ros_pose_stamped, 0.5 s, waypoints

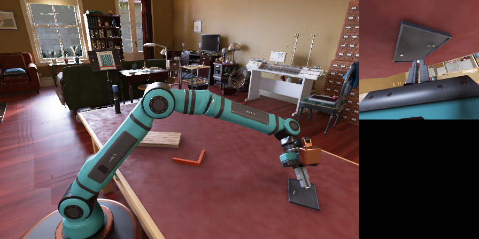R 341 -896 42, -61 -39 -69, 55 -84 0, 6. Base. Camera -438 -710 578, 85 36 -38, 39 -92 0
pose: {position: {x: 0.3414, y: -0.8962, z: 0.0425}, orientation: {x: 0.880, y: 0.262, z: -0.380, w: 0.111}}
gripper: {position: 0.0060}
base: {forward: 0.0000, left: 0.0000, turn_left: 0.000}

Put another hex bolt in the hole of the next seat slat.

pose: {position: {x: 0.3794, y: -0.7064, z: 0.0541}, orientation: {x: 0.877, y: 0.418, z: -0.213, w: 0.102}}
gripper: {position: 0.0038}
base: {forward: 0.0000, left: 0.0001, turn_left: 0.000}
